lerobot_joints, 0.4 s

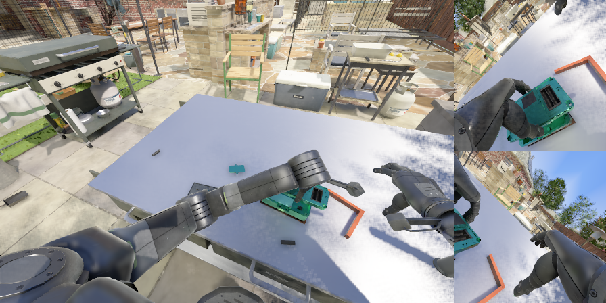R joints 27 60 -26 127 26 -56 39, 508 -269 187, 46 0 -89, 87 21 45, 96, tips 15 -13 123, 21 105 124, 4 106 125, -13 107 122, -28 105 102. L joints 50 -1 -52 97 11 -99 48, 490 -69 121, 0 0 -100, -99 14 0, 79, tips 15 -1 124, 24 -95 125, 6 -95 125, -10 -43 56, -22 -42 51. Torso joints 268. Base. Head 22 40. Camera 101 29 603, 67 29 -69, 37 -93 -2
{"right_j1.pos": 27.2, "right_j2.pos": 59.7, "right_j3.pos": -26.0, "right_j4.pos": 126.5, "right_j5.pos": 25.6, "right_j6.pos": -56.2, "right_j7.pos": 39.1, "right_grip.pos": 100, "right_thumb_x.pos": 14.9, "right_thumb_y.pos": -12.5, "right_thumb_z.pos": 122.8, "right_index_x.pos": 21.4, "right_index_y.pos": 105.4, "right_index_z.pos": 123.9, "right_middle_x.pos": 3.7, "right_middle_y.pos": 106.1, "right_middle_z.pos": 125.4, "right_ring_x.pos": -12.5, "right_ring_y.pos": 106.8, "right_ring_z.pos": 121.9, "right_little_x.pos": -28.1, "right_little_y.pos": 104.6, "right_little_z.pos": 102.1, "left_j1.pos": 49.9, "left_j2.pos": -0.7, "left_j3.pos": -52.4, "left_j4.pos": 96.8, "left_j5.pos": 10.5, "left_j6.pos": -98.9, "left_j7.pos": 47.6, "left_grip.pos": 82, "left_thumb_x.pos": 14.8, "left_thumb_y.pos": -0.9, "left_thumb_z.pos": 124.5, "left_index_x.pos": 23.7, "left_index_y.pos": -94.9, "left_index_z.pos": 125.4, "left_middle_x.pos": 5.9, "left_middle_y.pos": -95.1, "left_middle_z.pos": 125.2, "left_ring_x.pos": -9.7, "left_ring_y.pos": -42.6, "left_ring_z.pos": 55.9, "left_little_x.pos": -21.8, "left_little_y.pos": -41.6, "left_little_z.pos": 50.6, "t1.pos": 268.4, "forward.pos": 0.0, "left.pos": 0.0, "turn_left.pos": 0.0, "pan.pos": 22.0, "tilt.pos": 40.2}

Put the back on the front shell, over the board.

{"right_j1.pos": 27.2, "right_j2.pos": 59.7, "right_j3.pos": -26.0, "right_j4.pos": 126.6, "right_j5.pos": 25.6, "right_j6.pos": -56.3, "right_j7.pos": 39.1, "right_grip.pos": 100, "right_thumb_x.pos": 15.3, "right_thumb_y.pos": -12.2, "right_thumb_z.pos": 122.5, "right_index_x.pos": 21.4, "right_index_y.pos": 105.4, "right_index_z.pos": 123.9, "right_middle_x.pos": 3.7, "right_middle_y.pos": 106.4, "right_middle_z.pos": 125.1, "right_ring_x.pos": -12.5, "right_ring_y.pos": 106.7, "right_ring_z.pos": 122.0, "right_little_x.pos": -28.1, "right_little_y.pos": 104.1, "right_little_z.pos": 102.3, "left_j1.pos": 48.8, "left_j2.pos": 0.6, "left_j3.pos": -52.4, "left_j4.pos": 97.7, "left_j5.pos": 10.4, "left_j6.pos": -98.2, "left_j7.pos": 47.5, "left_grip.pos": 67, "left_thumb_x.pos": 17.2, "left_thumb_y.pos": -45.9, "left_thumb_z.pos": 117.4, "left_index_x.pos": 22.7, "left_index_y.pos": -71.5, "left_index_z.pos": 125.3, "left_middle_x.pos": 5.5, "left_middle_y.pos": -72.2, "left_middle_z.pos": 122.9, "left_ring_x.pos": -9.8, "left_ring_y.pos": -42.8, "left_ring_z.pos": 55.7, "left_little_x.pos": -21.4, "left_little_y.pos": -41.4, "left_little_z.pos": 50.9, "t1.pos": 268.5, "forward.pos": 0.0, "left.pos": 0.0, "turn_left.pos": 0.0, "pan.pos": 21.9, "tilt.pos": 40.2}
